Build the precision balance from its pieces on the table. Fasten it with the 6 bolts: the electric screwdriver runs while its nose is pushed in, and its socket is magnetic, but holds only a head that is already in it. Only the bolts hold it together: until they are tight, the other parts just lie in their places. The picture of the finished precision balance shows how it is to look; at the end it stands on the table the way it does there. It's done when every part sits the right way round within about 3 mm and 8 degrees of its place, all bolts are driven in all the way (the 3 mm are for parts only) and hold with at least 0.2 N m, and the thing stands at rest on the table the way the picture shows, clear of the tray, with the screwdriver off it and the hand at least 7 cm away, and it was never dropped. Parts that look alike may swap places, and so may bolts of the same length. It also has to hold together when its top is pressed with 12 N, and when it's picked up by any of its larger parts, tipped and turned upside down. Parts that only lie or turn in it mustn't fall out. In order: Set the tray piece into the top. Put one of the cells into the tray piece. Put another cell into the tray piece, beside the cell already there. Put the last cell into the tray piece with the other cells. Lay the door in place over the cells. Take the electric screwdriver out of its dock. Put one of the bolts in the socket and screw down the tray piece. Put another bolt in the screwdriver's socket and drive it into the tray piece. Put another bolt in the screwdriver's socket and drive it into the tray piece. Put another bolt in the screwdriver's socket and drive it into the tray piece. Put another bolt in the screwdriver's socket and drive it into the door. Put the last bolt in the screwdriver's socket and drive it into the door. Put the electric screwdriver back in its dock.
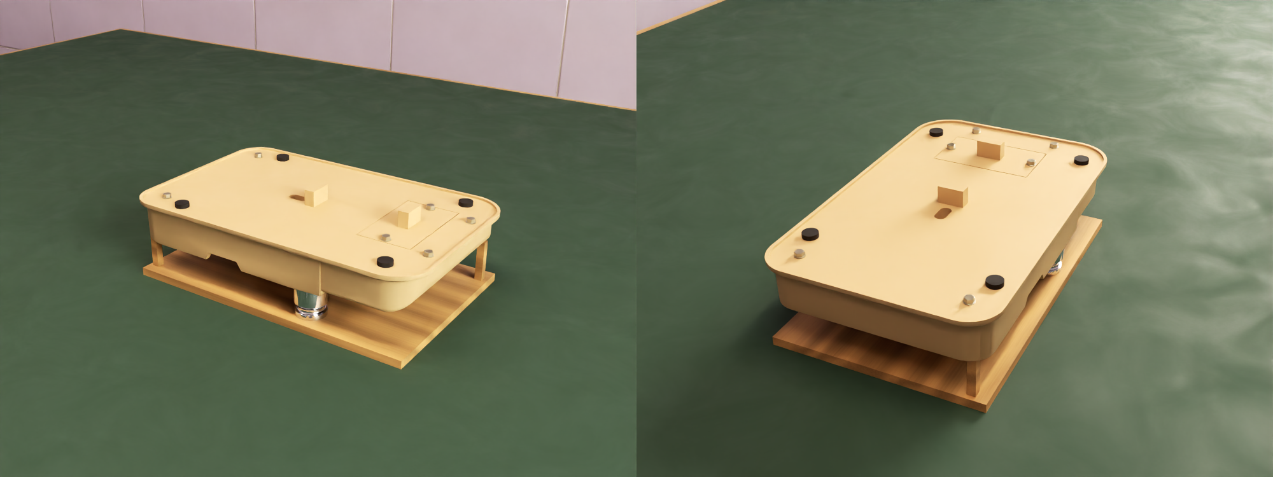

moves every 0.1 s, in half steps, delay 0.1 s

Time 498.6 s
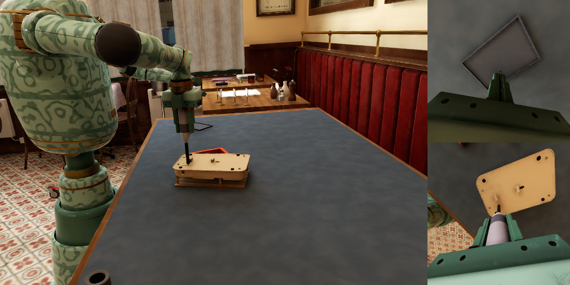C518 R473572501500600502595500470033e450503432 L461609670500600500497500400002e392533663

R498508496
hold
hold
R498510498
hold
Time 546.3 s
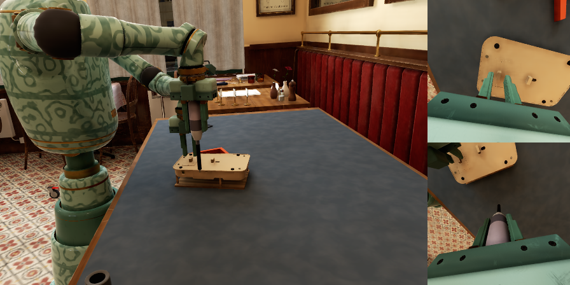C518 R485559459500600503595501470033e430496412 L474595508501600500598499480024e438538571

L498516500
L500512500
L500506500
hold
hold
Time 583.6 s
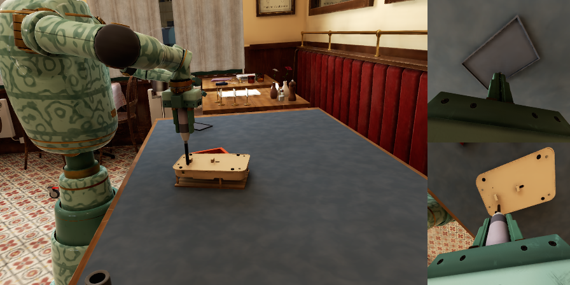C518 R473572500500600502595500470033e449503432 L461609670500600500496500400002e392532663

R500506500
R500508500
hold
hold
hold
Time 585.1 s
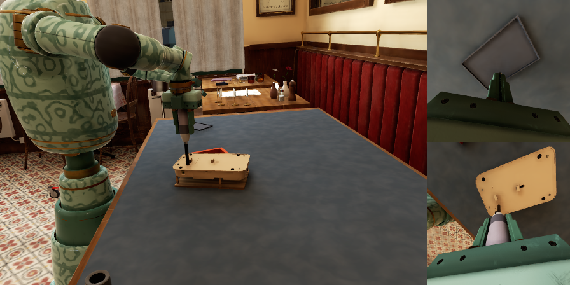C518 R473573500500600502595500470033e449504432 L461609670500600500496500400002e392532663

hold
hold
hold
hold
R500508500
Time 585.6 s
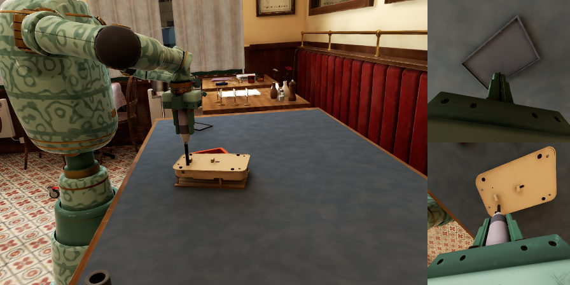C518 R473573500500600502595500470033e449504432 L461609670500600500496500400002e392532663

hold
hold
R500508498
hold
hold
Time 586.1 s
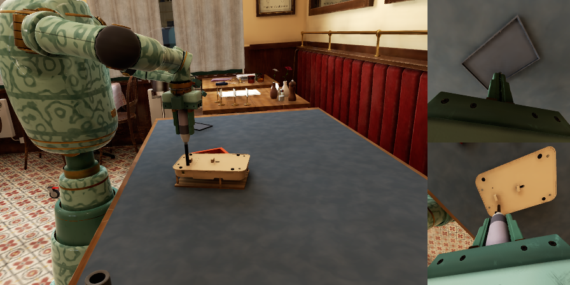C518 R473573500500600502595500470033e449504432 L461609670500600500496500400002e392532663

hold
hold
hold
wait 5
R500508500
hold
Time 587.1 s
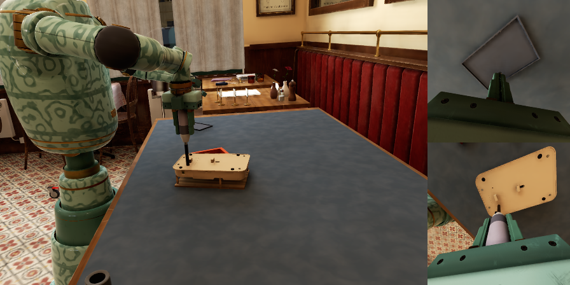C518 R473573500500600502595500470033e449504432 L461609670500600500496500400002e392532663

hold
hold
hold
hold
hold
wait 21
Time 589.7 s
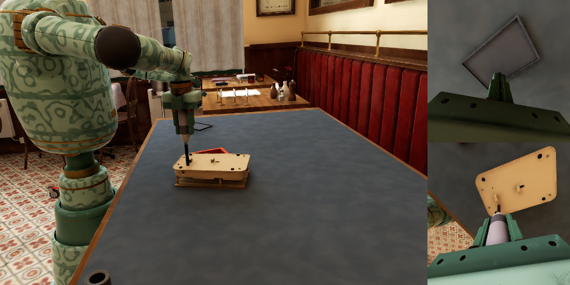C518 R473573500500600502595500470033e449504432 L461609670500600500496500400002e392532663

hold
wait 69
R500506500
R500504500
hold
R500502500
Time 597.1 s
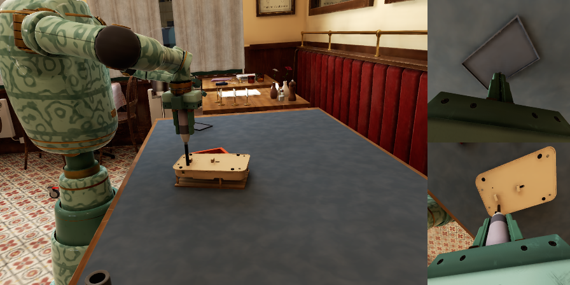C518 R473573500500600502595500470033e449504432 L461609670500600500496500400002e392532663

hold
hold
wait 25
L500498498500498500500
R500502498504500500500 L500494494500484500500
R500502494506500500500 L503490488500470500500
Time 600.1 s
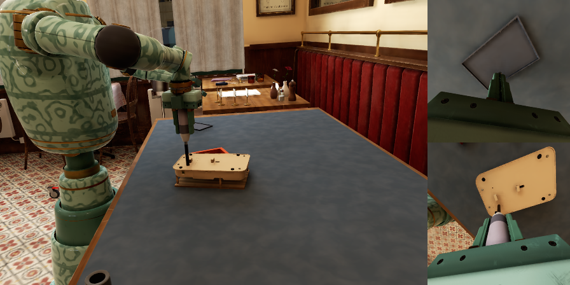C518 R473573500500600502595500470033e449504432 L461609670500600500497500400002e392532663

R498502492510502500500 L505486482498458500500
R499502488512500499500 L507484476496448502500
R501502482518500501500 L505486470494438502500
R501504478524500501500 L506488464492432504500
R501508476528502501500 L506488460492430506500
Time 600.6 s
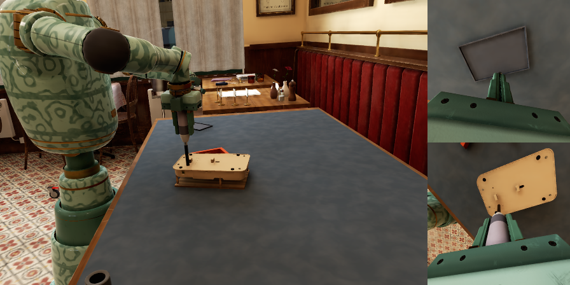C518 R473573497500599512595504470033e444505425 L462606665500600497539497408002e393531664

R501508474530502501500 L508488454490430506500
R501508474528500501500 L508490450488430507500
R501506476526500501500 L509490446488430509500
R501504480520500501500 L507490442485430511500
R501500484514500501500 L507488438483432511500
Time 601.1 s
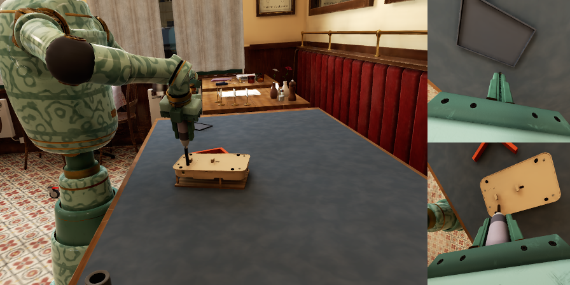C518 R474574490499592539595513472033e430508414 L464603652499599487588495452002e395532663

R500490490508502500500 L509488436483432513500
R504476496 L511490436483432517500
R508460510498500500500 L511490434481434519500
R509452526494498500500 L513488431481434521500e513516487
R510448547492494498500 L511490426481436523500
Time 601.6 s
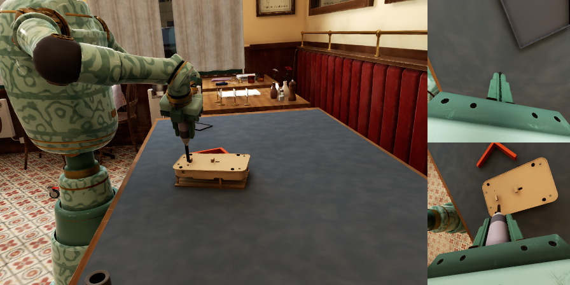C518 R475570489498590544595515473033e427507412 L467600634499596471599506514002e398533661

R511446563492490496500 L512490424481436525500
R514446579492484492500 L512488424479438527500
R516452591494478490500 L514486425479438529500
R515466597497470486500 L516486425480440533500
R514480595499464484500 L514488425480442535500
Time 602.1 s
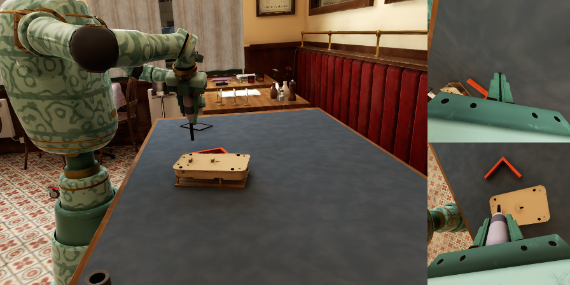C518 R478556507498593538598508484033e443503424 L471597614499588453569535563002e402537657

R510494583499462484500 L513492427480442537500
R507504568501466486500 L512492424478444539500
R506510552501474488500 L511492426480446541500
R504512536500480492500 L509492428482446541500
R503508518502488496500 L509492428482448545500
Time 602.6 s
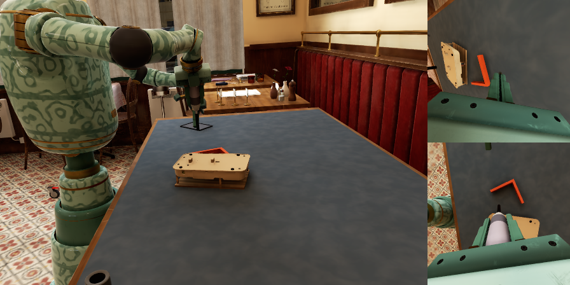C518 R481555528499593536599495515033e455505441 L475594594498577437512563577002e408541652

R500502504 L509492430482450547500
L511494430484452547500
L511496430484452549500
L509496434486452551500e511518469
L507494436485454553500
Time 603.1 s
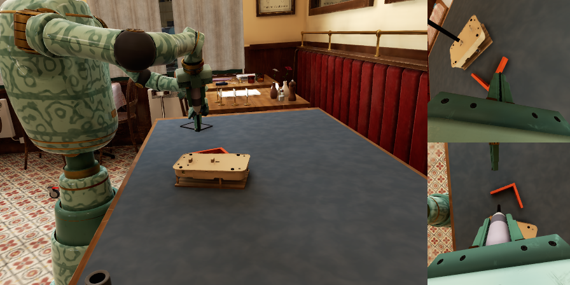C518 R481557530499593537598494520033e455506443 L478593574499566424449564557002e413545645

L505494436487456555500
L507496438489458554500
L509496436491460554500
L511498436492462552500
L511500440494468544500
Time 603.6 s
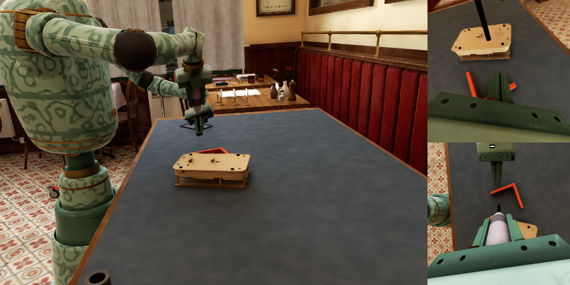C518 R481557530499593536598494520033e455506443 L480592557500557418407530521002e417548637

L507500446496476534500
L506500456499484524500
L504500466499490516500
L501500482500494506500
hold
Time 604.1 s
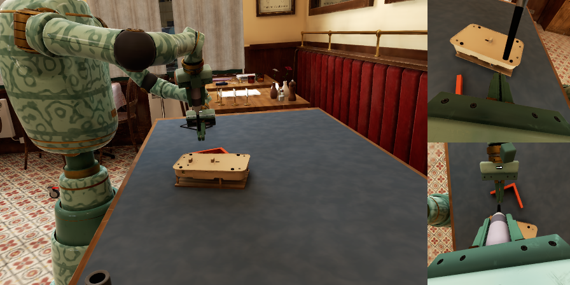C518 R481557530499593536598494520033e455506443 L482593543500554416400501500002e423549629

hold
hold
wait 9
R500500500
R502506502
R502512506
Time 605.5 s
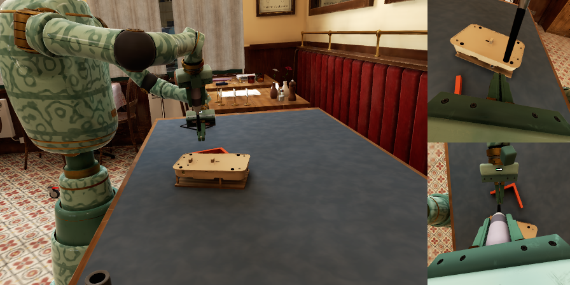C518 R482557530499593536598494520033e455506443 L482593543501554416400501499002e422550629

R504516508
R504516510
R502514508
R500510506
R500506504
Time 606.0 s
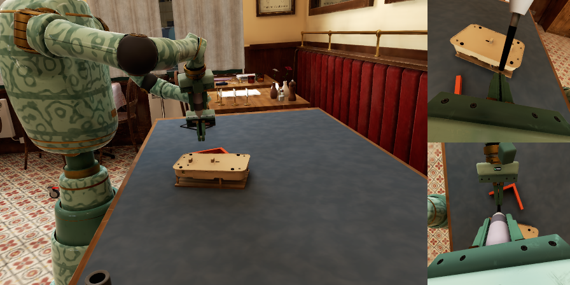C518 R483562532499593536598494520033e456509445 L482593543501554416400501499002e422550629

R500502504
R500500502
R500498500
hold
hold
hold
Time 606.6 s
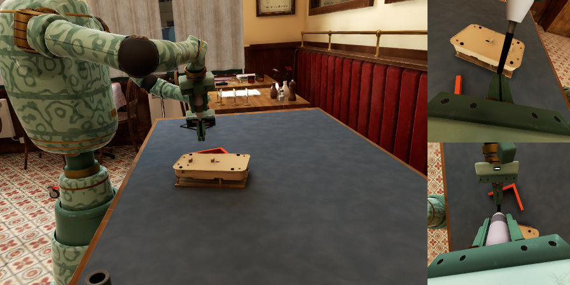C518 R483563533499593536598494520033e456510446 L482593543501554416400501499002e422550629

R498498500
hold
R496500500
R496502500
hold
R498502498
R500500498
hold
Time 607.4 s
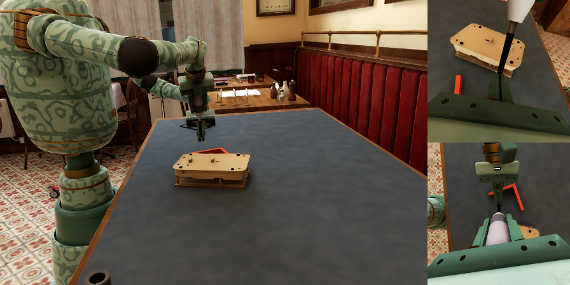C518 R483563533499593537598493520033e456510446 L482593543501554416400501499002e422550629

R502500502
hold
R500498502
R498498502
R496498502500520506500
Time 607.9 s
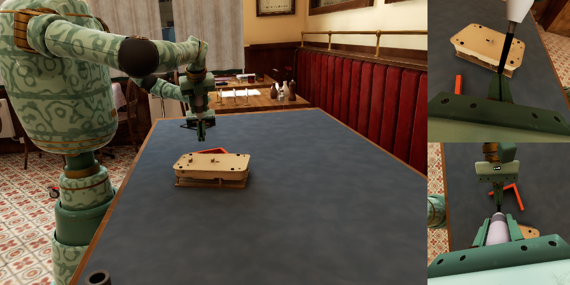C518 R483563533498593536598494520033e456510446 L482593543501554416400501499002e422550629

R498500500499550518500
R500500500499568526500
R502500498499572528500
R502500498499572528500
R502500498499572528500
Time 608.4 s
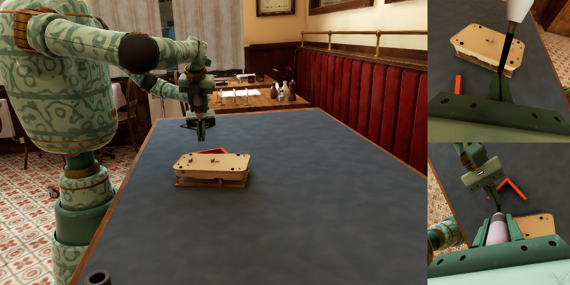C518 R483563533499593536596511476033e456508446 L482593543501554416400501499002e422550629

R500500500499572528500
R500498500499572528500
R500498500499554522500
R500498500500524510500
hold
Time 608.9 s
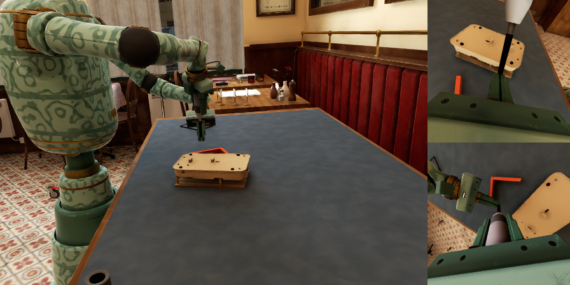C518 R484564532498593536558530425033e457505446 L482593543501554416400501499002e422550629

hold
hold
hold
hold
hold
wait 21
